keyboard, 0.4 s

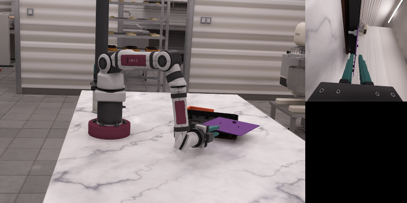R 269 446 1500, 59 5 80, 3 -100 4, 14. Camera 498, 1 22 97, 100 -5 0

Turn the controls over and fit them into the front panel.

> d10 r54 w11 k8 q2 j8 z9
